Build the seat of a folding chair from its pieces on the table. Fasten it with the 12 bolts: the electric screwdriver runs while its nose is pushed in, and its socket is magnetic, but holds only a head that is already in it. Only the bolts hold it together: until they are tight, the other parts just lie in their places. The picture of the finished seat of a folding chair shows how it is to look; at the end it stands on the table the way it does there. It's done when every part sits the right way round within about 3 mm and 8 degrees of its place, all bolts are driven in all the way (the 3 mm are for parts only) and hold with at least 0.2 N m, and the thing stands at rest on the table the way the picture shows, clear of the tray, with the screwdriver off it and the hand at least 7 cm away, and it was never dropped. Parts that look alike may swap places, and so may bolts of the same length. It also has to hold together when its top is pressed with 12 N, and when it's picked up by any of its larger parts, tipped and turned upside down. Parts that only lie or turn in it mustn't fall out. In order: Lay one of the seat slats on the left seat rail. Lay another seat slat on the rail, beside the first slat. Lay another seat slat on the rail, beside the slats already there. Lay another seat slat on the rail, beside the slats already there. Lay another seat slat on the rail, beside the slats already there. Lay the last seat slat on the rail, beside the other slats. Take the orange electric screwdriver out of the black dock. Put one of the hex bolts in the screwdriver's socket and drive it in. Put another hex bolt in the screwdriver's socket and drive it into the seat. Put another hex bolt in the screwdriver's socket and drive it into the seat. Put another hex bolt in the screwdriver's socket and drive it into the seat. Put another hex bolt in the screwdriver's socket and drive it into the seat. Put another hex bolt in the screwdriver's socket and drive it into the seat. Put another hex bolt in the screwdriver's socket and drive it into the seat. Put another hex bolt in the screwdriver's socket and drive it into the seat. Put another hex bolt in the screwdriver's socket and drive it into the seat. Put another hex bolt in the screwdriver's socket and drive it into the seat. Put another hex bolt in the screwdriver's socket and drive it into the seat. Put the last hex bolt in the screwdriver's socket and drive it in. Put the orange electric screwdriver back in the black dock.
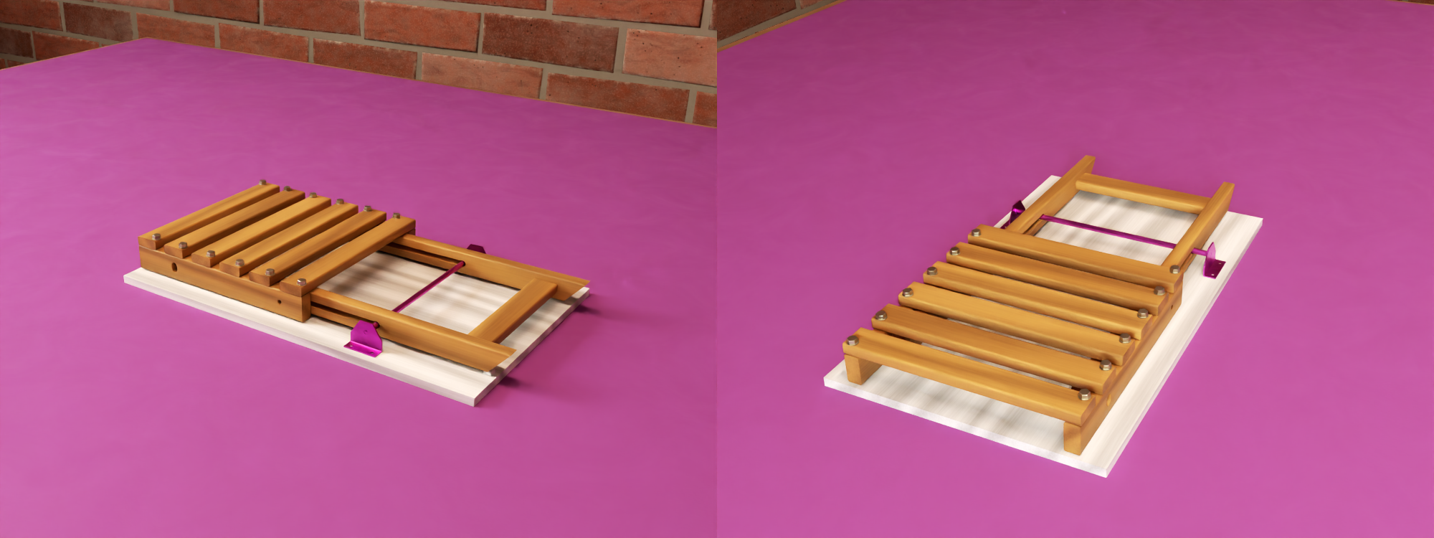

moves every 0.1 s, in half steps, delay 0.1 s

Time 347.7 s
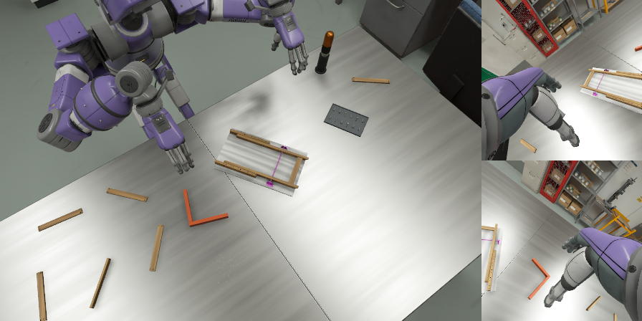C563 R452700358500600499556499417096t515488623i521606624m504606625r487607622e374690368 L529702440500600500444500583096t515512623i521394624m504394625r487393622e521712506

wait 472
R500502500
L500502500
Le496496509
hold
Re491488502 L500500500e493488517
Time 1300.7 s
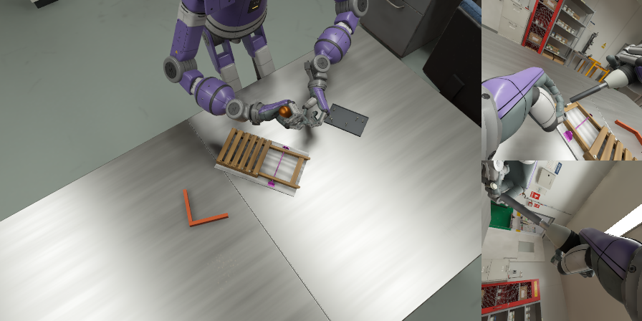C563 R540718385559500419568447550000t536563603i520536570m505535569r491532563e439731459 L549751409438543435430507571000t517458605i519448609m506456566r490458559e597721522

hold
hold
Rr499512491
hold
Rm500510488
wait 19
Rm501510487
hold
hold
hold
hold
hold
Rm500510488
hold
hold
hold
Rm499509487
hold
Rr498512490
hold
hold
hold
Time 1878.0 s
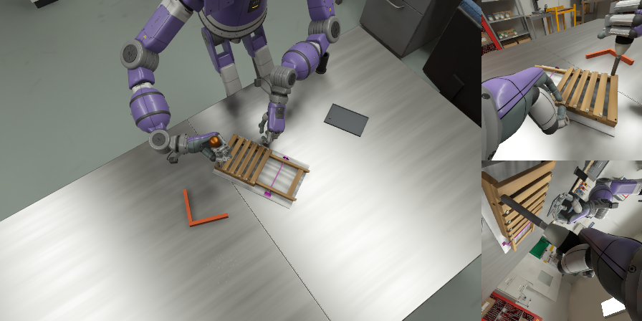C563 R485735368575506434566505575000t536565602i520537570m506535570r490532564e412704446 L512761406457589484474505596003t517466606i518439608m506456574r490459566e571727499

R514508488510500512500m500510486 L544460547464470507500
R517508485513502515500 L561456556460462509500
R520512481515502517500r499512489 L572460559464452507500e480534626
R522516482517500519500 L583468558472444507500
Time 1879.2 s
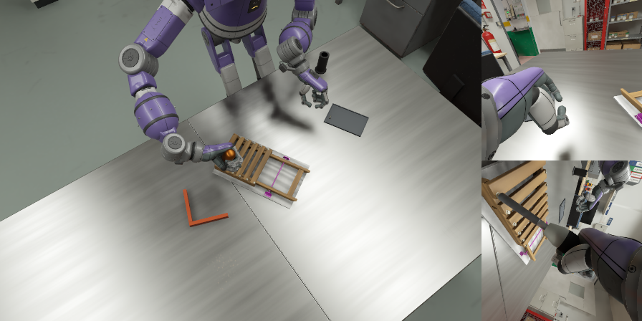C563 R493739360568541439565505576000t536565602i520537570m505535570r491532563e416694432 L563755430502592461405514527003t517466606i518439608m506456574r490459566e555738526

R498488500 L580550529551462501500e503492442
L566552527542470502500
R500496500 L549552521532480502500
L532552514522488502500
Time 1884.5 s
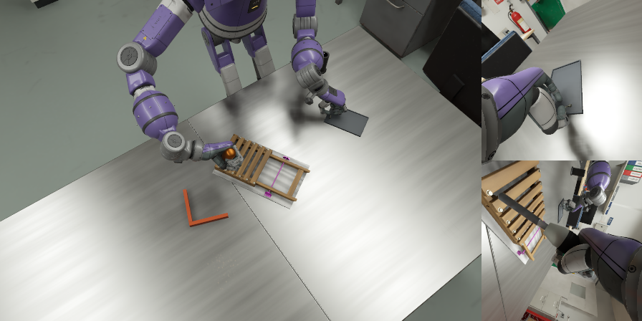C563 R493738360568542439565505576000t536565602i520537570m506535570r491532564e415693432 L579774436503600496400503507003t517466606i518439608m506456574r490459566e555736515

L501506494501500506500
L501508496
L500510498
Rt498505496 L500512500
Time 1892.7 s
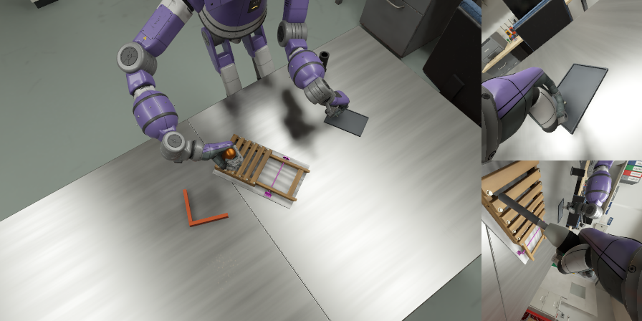C563 R493738360568542439565505576000t536565602i520537570m505535570r491532564e415693432 L583773435503600497413502450000t518460605i519447607m507455562r489456555e541730497

hold
hold
hold
Rm501510486
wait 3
Rt498505497
Ri501508485
Rm500510486
Rr498512489
hold
Lt501496499
R500494500 L500494500
R498486500 L500484502e510502500
R498478500m500510487r499512490 L498468500t500496498i501505496e520504504
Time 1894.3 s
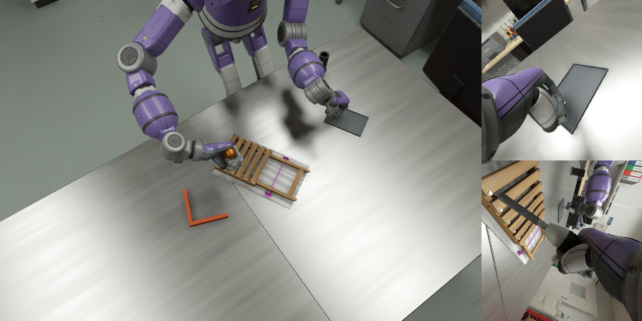C563 R493737360568542439565505576000t536565602i520537570m506535570r490532563e415693432 L583772435503600497413502450000t518460606i519447607m507455562r489456555e541730497

R500476502 L498456500498502500500e526504505
R502480502 L496448497494508499500e527506509
R500484502 L493448495488514498500e527510519
R502490502 L487458493480520498500e532516533
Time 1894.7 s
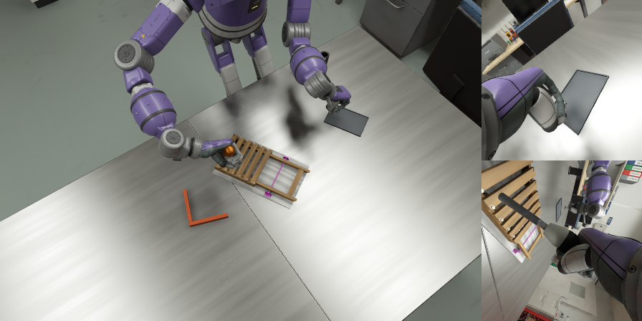C563 R493733360568542439565505576000t536565602i520537570m506535570r491532563e414690432 L582763434504600494411501454000t518459606i519447607m507455562r489456555e546731499

R502492500 L483470491474526497500e540520546
R506492501500500498500m499510486 L484482489472532495500e549518554
R509488504501500494500 L482486486471536494500e552516557
R515482509502498490500r499512490 L483486484470538496500
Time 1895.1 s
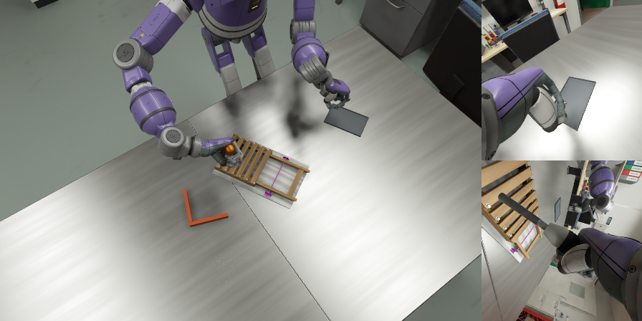C563 R494731360568541439565504576000t536565602i520537570m505535570r491532563e414690432 L579757431504597476404497473000t518459606i519447607m507455562r489456555e556735509

R522474514503498486500 L483488484470538496500
R527466519501498482500 L483484483471538494500e528508556
R533464520502498480500 L481482480471538494500
R535464519502498480500i502508485m500510486 L482478478472540495500e522504547
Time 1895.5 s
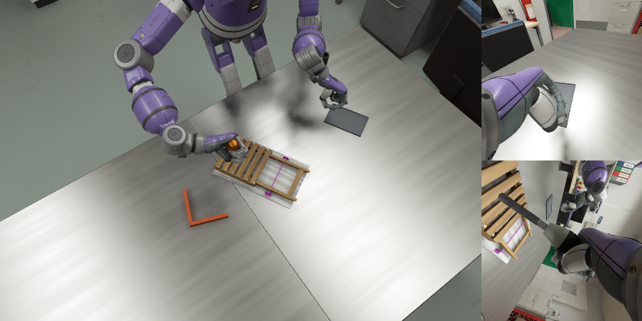C563 R499725363573533441564496577000t536565602i520537570m505535570r491532563e413692433 L575754427498590456400498500000t518459606i519447607m507455562r489456555e562736520

R537464521502498478500 L482476476474542497500
R535464521502498478500 L482474476476542497500
R535462519502498478500 L480472476476542497500
R539462518502498478500 L479470474480544500500
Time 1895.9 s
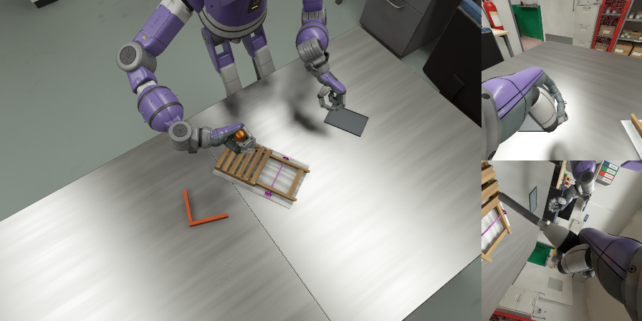C563 R507717367579521442561484577000t536565602i520537570m505535570r491532563e415697435 L569748421483580442405503532000t518459605i519447607m507455562r489456555e568736527

R543464520502498478500 L479470470481546505500e561482512
R543466522502498478500m501510487 L478472467484546507500
R542468524503498476500 L475476469488544512500
R540468524503498476500 L471478470489544516500
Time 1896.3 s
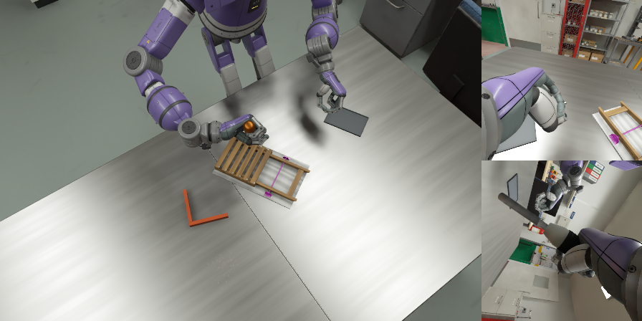C563 R516710371582510443557475578000t536565602i520537570m506535570r491532564e419704436 L564742416464573442418505557000t518459605i519447607m507455562r489456555e580732528

R541472522503496476500 L467486469490542520500
R543472522503496474500 L463492469489542524500
R547472523503498474500 L461498468490540529500
R546472525503498474500m500510486 L463502471490538531500e551462469
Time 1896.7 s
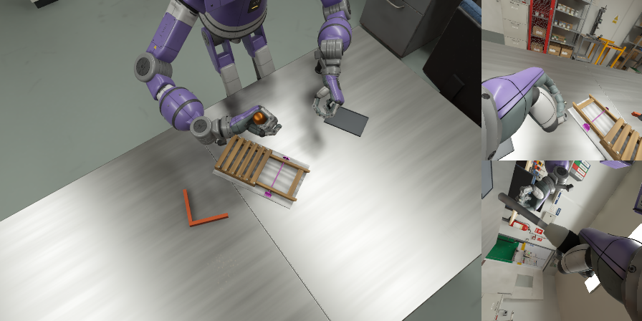C563 R524704376583495445550464579000t536565602i520537570m506535570r491532564e426712438 L555739410438561452438499579000t518459605i519447607m507455562r489456555e589727523

R545474523503498476500r500512490 L464506473490534529500
R541482522502498478500 L470508476491528525500
R539490520501498482500 L473508481492522521500
R532500516502498488500r499512490 L484506489495512513500
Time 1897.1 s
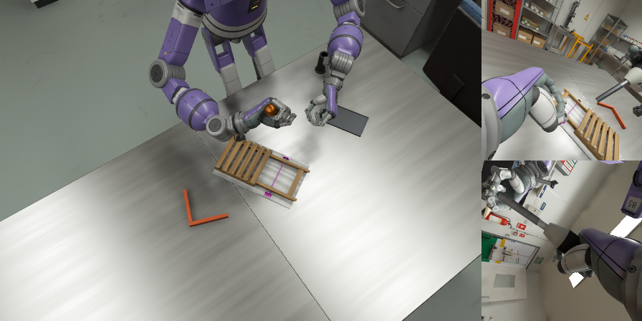C563 R534699381582481446542455579000t536565602i520537570m506535570r491532564e435720440 L547740405417543465459495591000t518459605i519447607m507455562r489456555e596720516

R528512515501498492500 L493506495499506508500
R520518512m499510486 L498502498
R514520511
R509516506
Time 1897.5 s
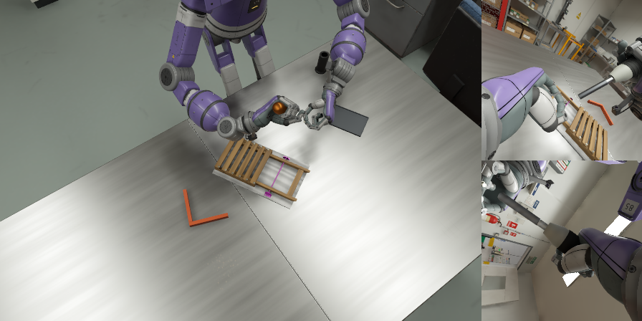C563 R539701383581477446539453579000t536565602i520537570m505535570r491532564e440723442 L546740404414540467462494592000t518459605i519447607m507455562r489456555e597719515

R506512503t499506497
R504506501
Rr498512490
R502500500
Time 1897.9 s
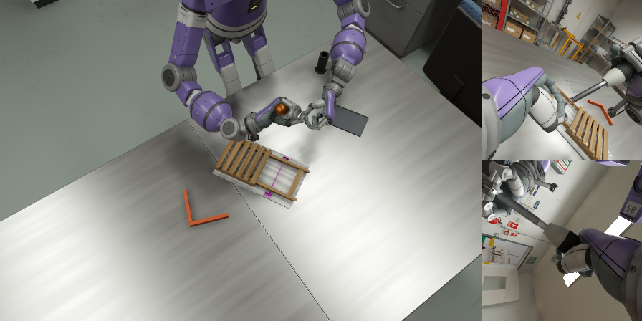C563 R540703384581478446539453579000t536565602i520537570m505535570r491532564e441724442 L546740404414540467462494592000t518459605i519447607m507455562r489456555e597719515

Lt501497499
Rt498506496
Rm500510487
hold
Lt500496498i501506496
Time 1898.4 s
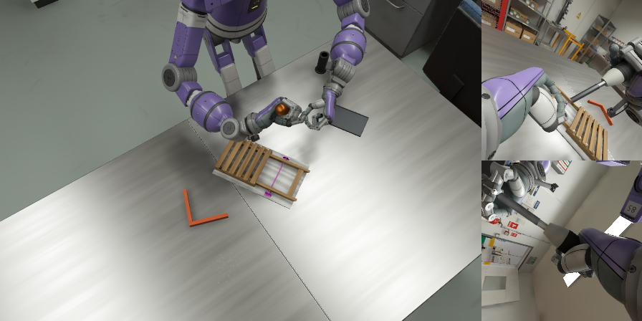C563 R540703384581478446539453579000t536565602i520537570m505535570r491532564e441724442 L546740404414540467462494592000t519459606i520448606m507455562r489456555e597719515

Rr499512490 Lt500495497i500503499
hold
hold
Li501504499
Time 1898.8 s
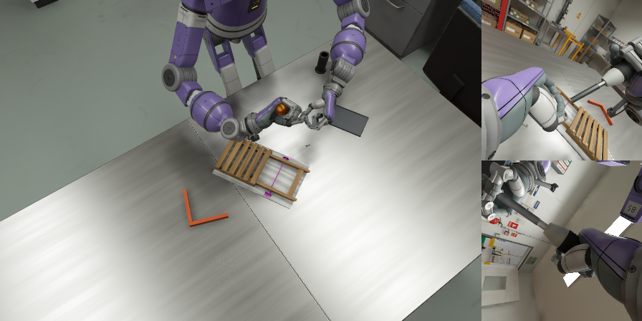C563 R540703384581478446539453579000t536565602i520537570m505535570r491532564e441724442 L546740404414540467462494592000t518459605i519448606m507455562r489456555e597719515

hold
hold
Lt500494497i500504498
Rm501510486
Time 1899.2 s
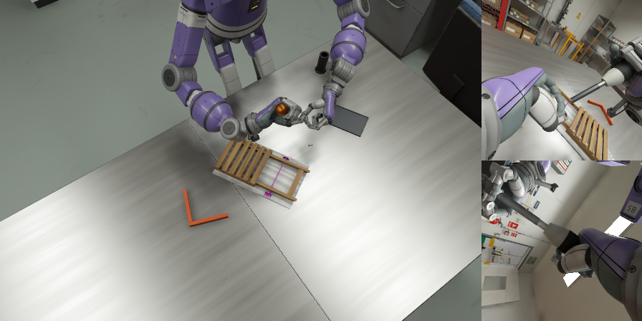C563 R540703384581478446539453579000t536565602i520537570m505535570r491532564e441724442 L546740404414540467462494592000t518459606i520449607m507455562r489456555e597719515

Rt497506496
hold
hold
hold
hold
Rt498505497m500510486
hold
hold
hold
hold
Rm499510487
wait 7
Rm500510486
hold
hold
hold
hold
Rt498504497
Ri501509485
hold
hold
hold
Rt499504498m501510486
hold
hold
hold
hold
hold
hold
Rt498505498m500510487
hold
hold
hold
hold
Rt498506496i502508485
Rr500512490
hold
Rm499510486
Rr499512490
hold
hold
hold
hold
hold
hold
Rr498512490
Rm500510486
hold
hold
hold
hold
Rr499512490
hold
hold
hold
Rm501510487
hold
hold
hold
Rt499506496
hold
Rm500510486
hold
hold
Rt498506496
hold
Rm499510487
hold
hold
hold
hold
hold
hold
Rt497505497
Rm500510486
hold
hold
